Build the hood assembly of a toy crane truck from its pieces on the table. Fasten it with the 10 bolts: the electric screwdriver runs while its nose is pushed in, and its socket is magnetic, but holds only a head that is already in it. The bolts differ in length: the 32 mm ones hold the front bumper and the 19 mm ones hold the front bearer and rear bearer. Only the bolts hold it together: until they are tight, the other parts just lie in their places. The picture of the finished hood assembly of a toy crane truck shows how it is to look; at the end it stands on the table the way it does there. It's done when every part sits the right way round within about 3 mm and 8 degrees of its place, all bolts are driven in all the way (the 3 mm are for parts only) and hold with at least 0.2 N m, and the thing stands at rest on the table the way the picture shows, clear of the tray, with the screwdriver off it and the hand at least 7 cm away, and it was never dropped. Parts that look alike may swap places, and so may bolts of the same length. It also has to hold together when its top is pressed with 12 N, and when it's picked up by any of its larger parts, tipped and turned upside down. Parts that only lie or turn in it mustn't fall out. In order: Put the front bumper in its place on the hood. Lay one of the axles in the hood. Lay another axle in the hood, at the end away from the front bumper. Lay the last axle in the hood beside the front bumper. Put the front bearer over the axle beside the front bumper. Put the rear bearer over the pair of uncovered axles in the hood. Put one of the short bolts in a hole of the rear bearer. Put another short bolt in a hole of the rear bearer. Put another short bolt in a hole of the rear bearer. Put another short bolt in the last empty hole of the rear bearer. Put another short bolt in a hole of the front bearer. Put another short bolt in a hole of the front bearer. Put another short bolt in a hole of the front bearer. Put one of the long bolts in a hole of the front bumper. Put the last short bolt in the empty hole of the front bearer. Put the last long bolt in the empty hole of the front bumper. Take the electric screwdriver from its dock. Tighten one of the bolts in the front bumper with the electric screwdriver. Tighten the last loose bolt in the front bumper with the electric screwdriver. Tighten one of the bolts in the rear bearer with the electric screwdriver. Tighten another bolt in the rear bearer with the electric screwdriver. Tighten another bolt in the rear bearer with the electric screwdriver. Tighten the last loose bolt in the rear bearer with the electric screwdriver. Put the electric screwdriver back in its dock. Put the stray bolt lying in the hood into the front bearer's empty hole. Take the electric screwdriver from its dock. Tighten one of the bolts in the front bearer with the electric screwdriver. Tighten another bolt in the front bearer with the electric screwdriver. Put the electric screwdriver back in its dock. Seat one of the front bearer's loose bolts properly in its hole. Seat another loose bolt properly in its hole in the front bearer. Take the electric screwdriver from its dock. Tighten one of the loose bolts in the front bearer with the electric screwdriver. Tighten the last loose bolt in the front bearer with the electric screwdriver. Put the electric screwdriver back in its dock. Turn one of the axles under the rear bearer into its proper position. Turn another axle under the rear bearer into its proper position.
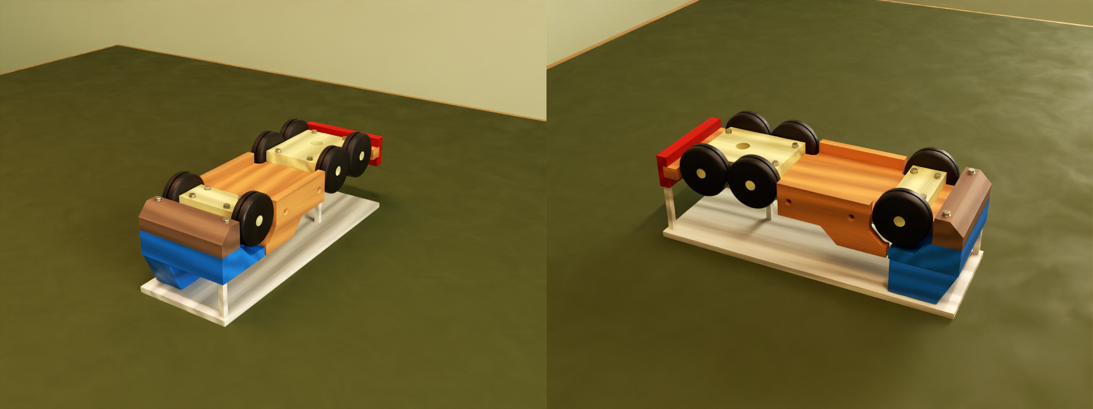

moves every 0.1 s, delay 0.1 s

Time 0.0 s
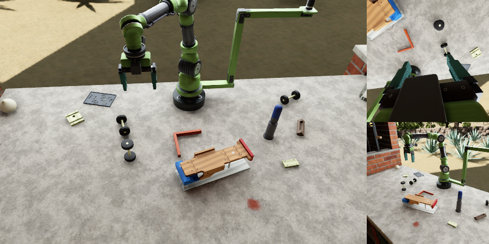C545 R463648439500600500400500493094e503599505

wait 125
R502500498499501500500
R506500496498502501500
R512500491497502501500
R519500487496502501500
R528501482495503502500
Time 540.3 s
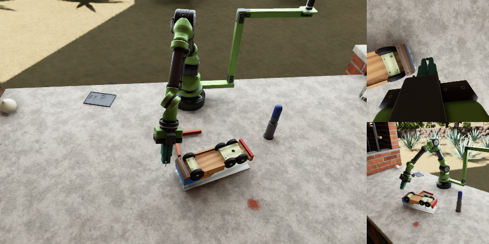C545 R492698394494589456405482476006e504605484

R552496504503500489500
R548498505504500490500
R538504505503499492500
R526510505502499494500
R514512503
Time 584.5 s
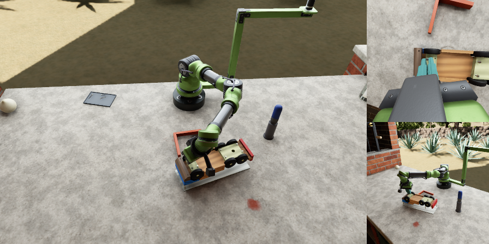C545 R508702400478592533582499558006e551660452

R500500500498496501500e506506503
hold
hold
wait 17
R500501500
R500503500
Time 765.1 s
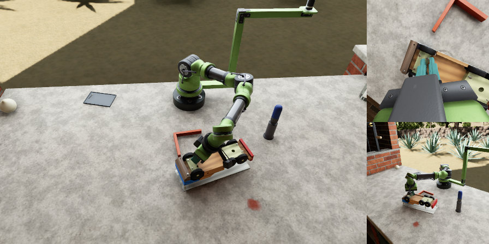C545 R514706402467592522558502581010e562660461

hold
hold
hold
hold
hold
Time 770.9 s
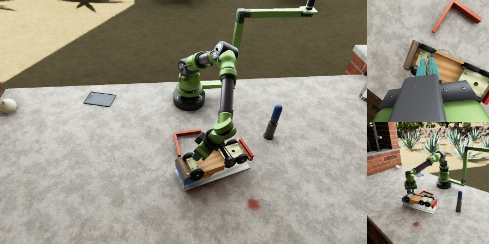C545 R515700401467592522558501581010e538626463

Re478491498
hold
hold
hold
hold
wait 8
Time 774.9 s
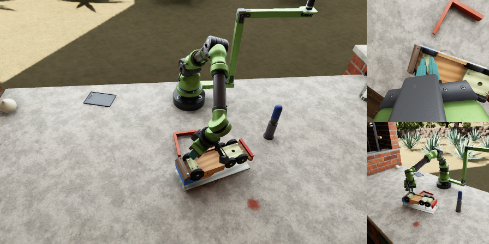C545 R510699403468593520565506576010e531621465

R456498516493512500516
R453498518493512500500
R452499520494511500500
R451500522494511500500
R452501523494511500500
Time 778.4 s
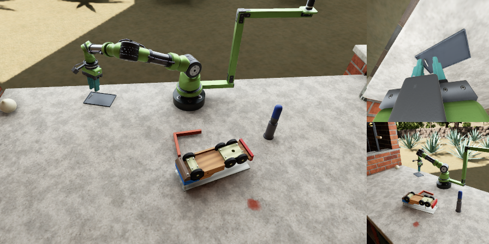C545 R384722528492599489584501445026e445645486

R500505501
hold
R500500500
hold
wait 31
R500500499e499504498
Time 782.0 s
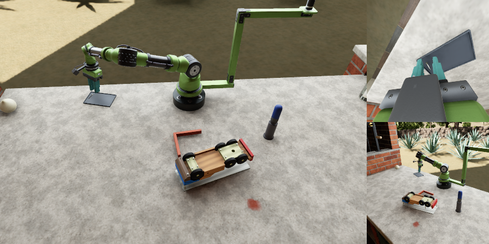C545 R384724528492599488583500444026e445646486

R498501496
R495503492e498511494
R491504487500499500500e498515492
R490506485500498500500
R493507489500498500500
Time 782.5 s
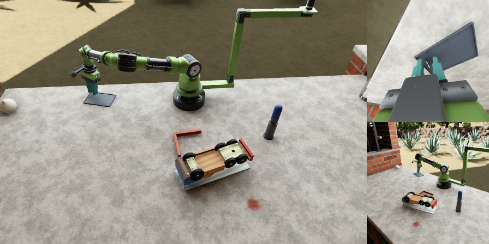C545 R380726523492599488584500445026e444651483

R497506495
R499503498
hold
hold
R500500500500500500483
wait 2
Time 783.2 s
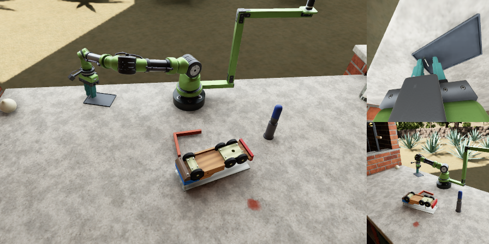C545 R379727522492599488584500446026e444652482

hold
hold
hold
hold
R500501500
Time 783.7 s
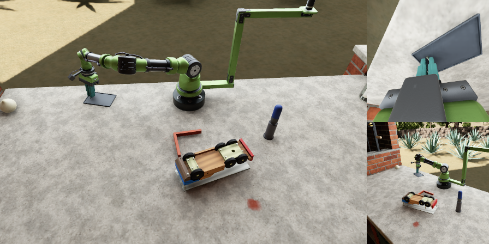C545 R379727522492599488584500446008e444652482

R500502500
R500502500
R500502500
R500503500
hold
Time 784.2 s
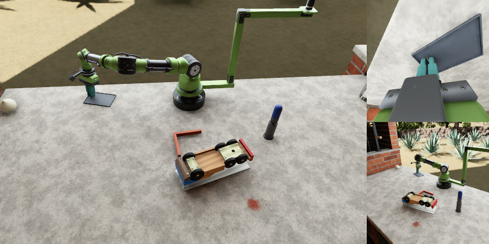C545 R379728522492599488584500446008e444653482

hold
R501500500500500500492
hold
R500500500
hold
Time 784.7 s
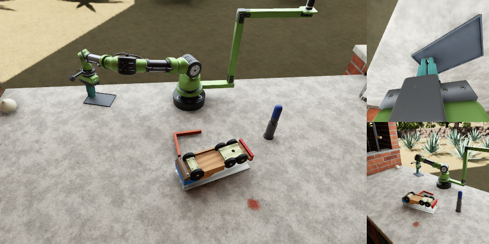C545 R380729522492599488584500446006e444653482

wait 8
R500496500
R500493500500501500500
R501492501500508500500
R502494502500517500500
R503497502500524500500
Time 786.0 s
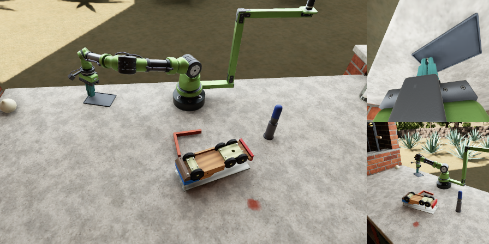C545 R380726522492599489581500442006e444652482

R505500502500528500500e504511486
R505501502500528500500
R504501502500525500500
R503503502500519500500
R502505501500512500500
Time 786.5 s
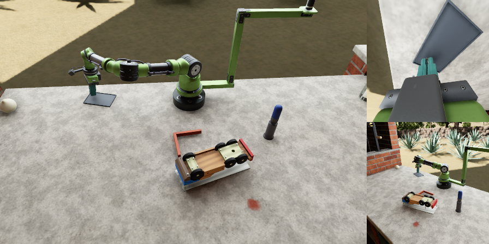C545 R382726523487599494543500410006e447657475

R502507500
R501506500500501500514
R500504500500500500505
hold
hold
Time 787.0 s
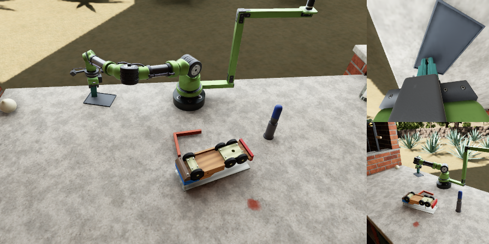C545 R383729523487599495536500407018e447659474

hold
hold
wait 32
R500499500
R500495500
R501490499498500501500
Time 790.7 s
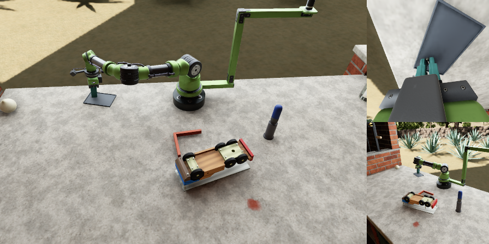C545 R383729523487599495536500407011e447659474

R504484496492499505500
R508480495485497511504
R511481495481497518500e508466510
R512485497480498525500
R513490502484500530500
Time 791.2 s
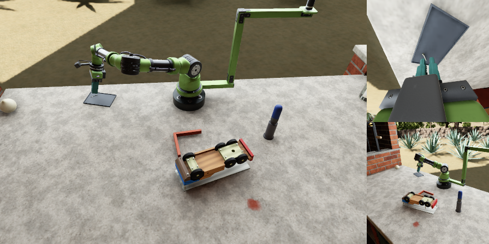C545 R386720521468591473540487409011e450643478

R515494509490503531504e502487509
R517502514496506527504e495508500
R516508516501507522504e491521495
R511509513503506514504e492522494
R507508508502503507497e494518495
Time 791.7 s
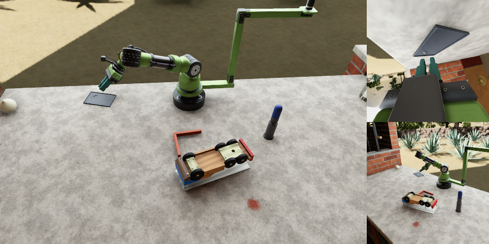C545 R394720527427561469538497407015e449646479

R503504503501501503500
hold
hold
hold
hold
hold
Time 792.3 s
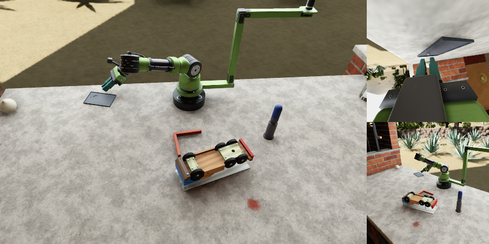C545 R395721528424559471536500407012e448648478

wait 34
R499501500
R496501499500499500500e499506497
R492502497500498500500e498512495
R487503494500496500500e497518494
R482505492500495500500
R479506491500495500500
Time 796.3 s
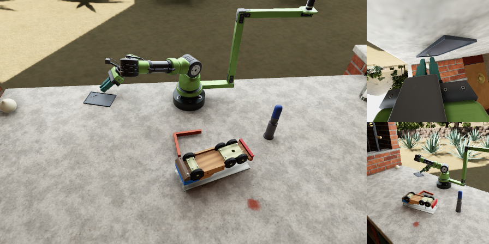C545 R392722527425559468539500408012e447653477

R480506491500495500500
R487507494500496500500e496513499
R495509498e497517497
R498507499e499516496
R499504499e500512496
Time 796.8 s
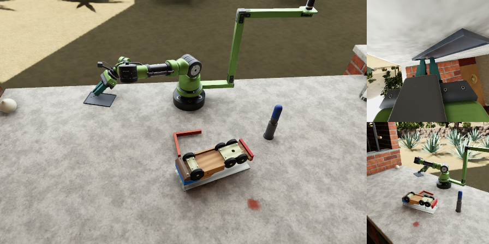C545 R384726524428559463546500411012e445661476

hold
hold
hold
R501501500500500500488
hold
hold
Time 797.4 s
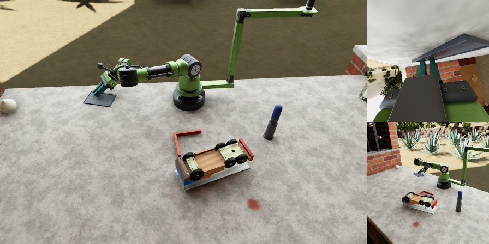C545 R384726523428558463546500411012e445663476

hold
hold
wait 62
R500500500
R500496500
R501492498501499500500
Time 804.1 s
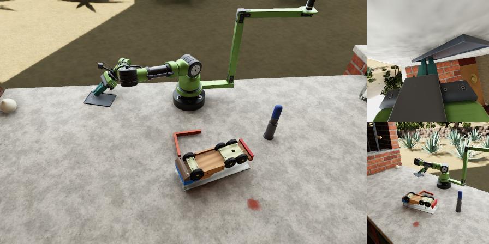C545 R384726523428558463546500411006e445663476

R503487489503495499500
R506484477504489498500e511487488
R511485464506483498500
R515488455507478498500
R519491450508475498500
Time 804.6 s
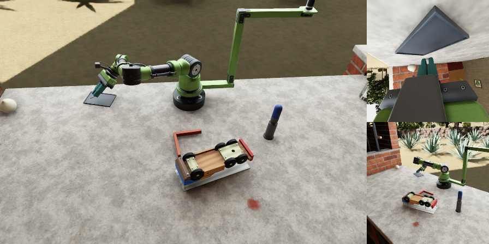C545 R388719512437563455562505421006e450657471

R521493448508473499500e523483483
R523494449507472501500
R524493450506471503500
R527493450506470504500e524482489
R529493451505470504500
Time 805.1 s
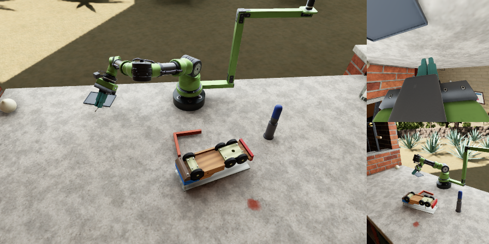C545 R400716485463570439591515463006e462646462

R530493453504469506500
R532492455504468507500
R534491457503468508500
R535490459502468509500e527482497
R535490460501467511500
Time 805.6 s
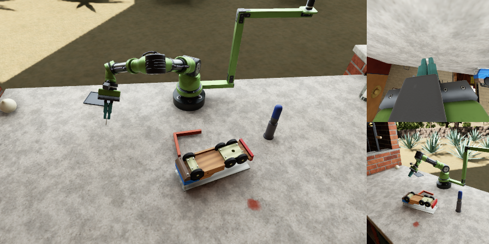C545 R419711458495573431592530525006e479634458

R535490462500467511500
R535489466499467512500
R535488469499468513500e525484504
R534489471498468513500
R533490473497469513500
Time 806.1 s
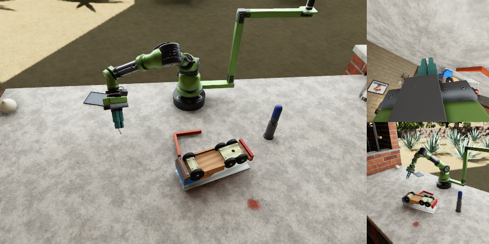C545 R438705440519574435552549570006e493625460

R533490475496469514500
R533490476496469515500
R532490478495469515500e520489508
R531490479494469515500
R530490481494470515500
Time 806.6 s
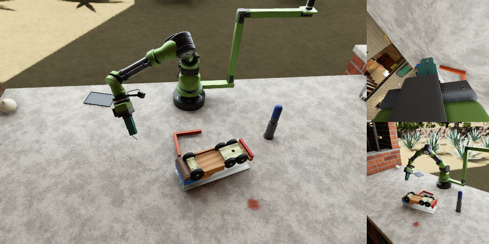C545 R455700427533576444491561578006e504618465

R529491482493470516500
R528492484492470516500
R528492484492471516500e515491511
R527492485492471516500
R527492486491471516500
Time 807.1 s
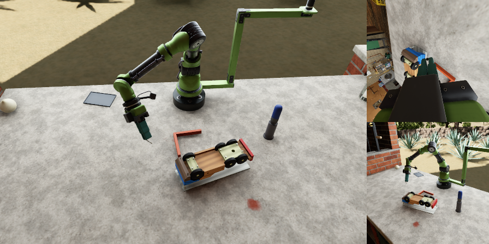C545 R470695418538580454435559549006e512612472

R527493486490471516500
R526494487490472517500
R525495487490472517500e512493513
R525496488490472517500
R525497488489472517500
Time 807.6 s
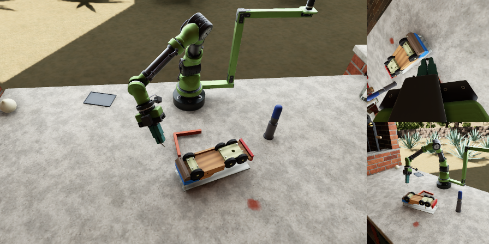C545 R484692411535584458407537496006e517608479

R525498488488473517500
R525502489488473517500
R523505490489475517500e508498507
R519510492491481513500
R513515494494487509500
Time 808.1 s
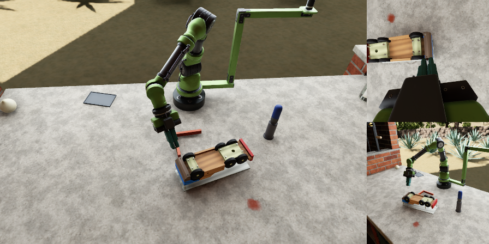C545 R496693406530585457413506451006e520606484

R506515497497493504500
R501511499
R500506501
hold
hold
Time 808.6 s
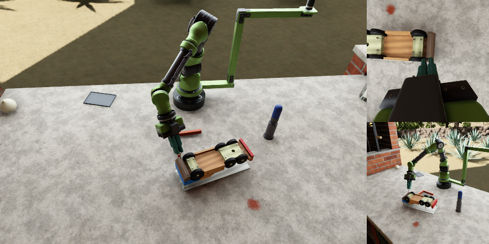C545 R498699405529585456417499444006e521607482

hold
hold
hold
hold
hold
hold
R500500500500500501500
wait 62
R500500500499500499500
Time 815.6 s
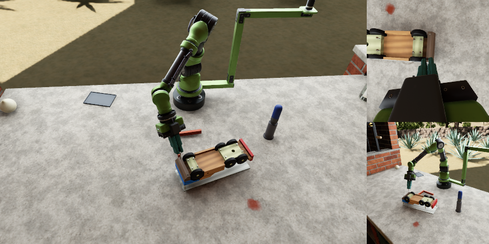C545 R498699405529585456417499444006e521607482

R500500500498501499500
R500500500498501499500
hold
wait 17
R500501500
R500502500
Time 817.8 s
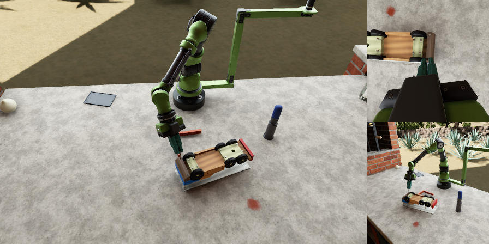C545 R498699405529584454417498444006e521607482

R500503500
R500504500
R500504500
R500503500
R500503500
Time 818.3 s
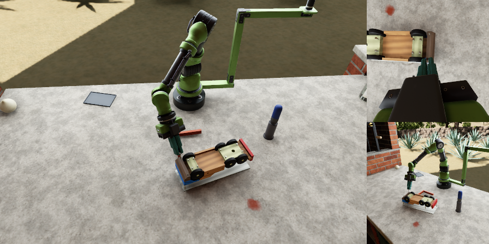C545 R498701405529584454417498444006e521607481

hold
R501503500500500501500
hold
hold
hold
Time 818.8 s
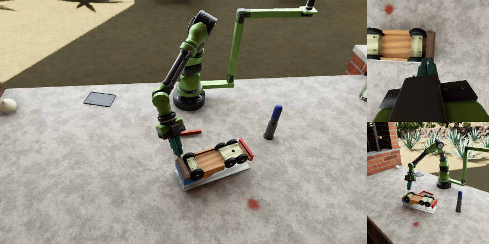C545 R498702405529584454417498444006e521608481

Re482494507
hold
R500500500
R500502500
R500503500
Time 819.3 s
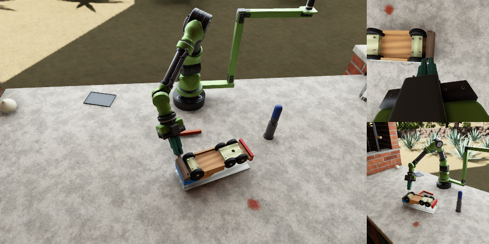C545 R498702405529584453417498444006e516606483

R500503500
hold
R500501500
hold
hold
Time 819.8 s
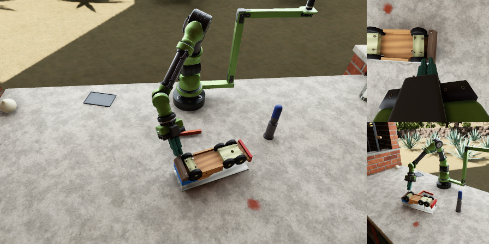C545 R498703405529584453417498445006e516606482

Re493498502
hold
hold
hold
hold
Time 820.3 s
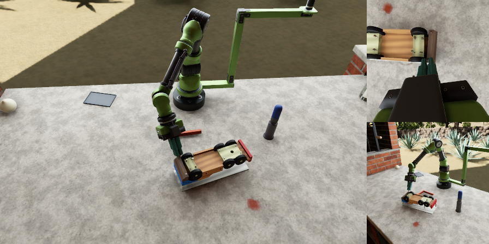C545 R498703405528584453417498445006e515606483

hold
hold
hold
hold
hold
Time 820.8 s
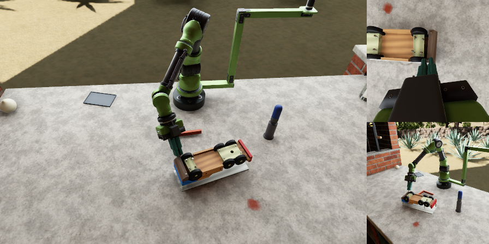C545 R498703405528584453417498445006e515606483

hold
hold
hold
hold
hold
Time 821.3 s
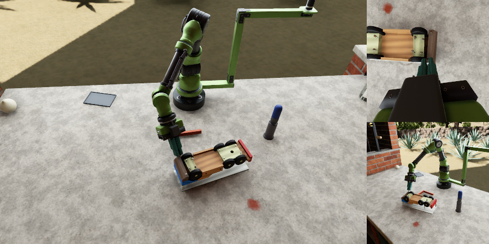C545 R498703405528584453417498445006e515606483

hold
hold
hold
hold
hold
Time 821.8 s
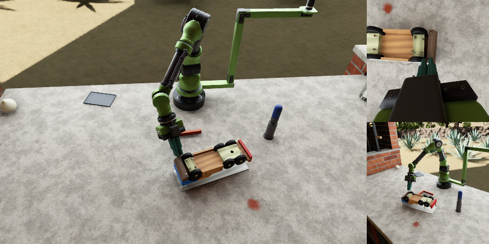C545 R498703405528584453417498445006e515606483

hold
hold
hold
hold
hold
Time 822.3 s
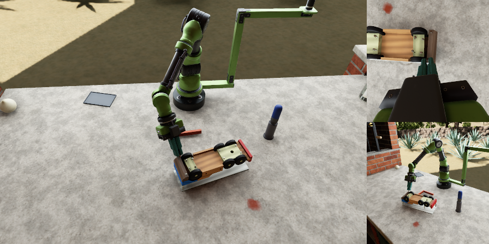C545 R498703405529584453417498445006e515606483

hold
hold
hold
hold
hold
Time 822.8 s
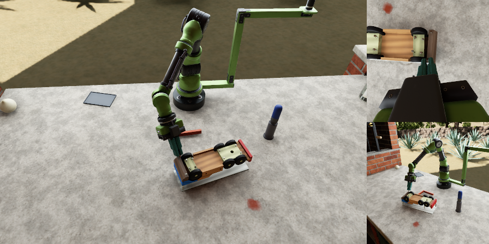C545 R498703405529584453417498445006e515606483

hold
hold
hold
hold
hold
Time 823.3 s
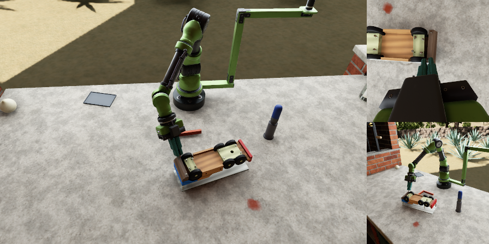C545 R498703405529584453417498445006e515606483

hold
hold
hold
hold
hold
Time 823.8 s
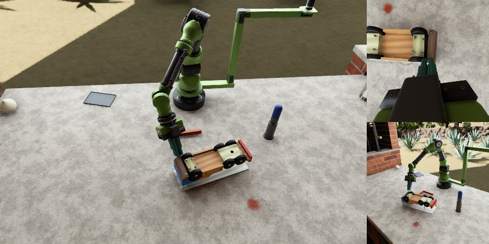C545 R498703405529584453417498445006e515606483

hold
hold
hold
hold
hold
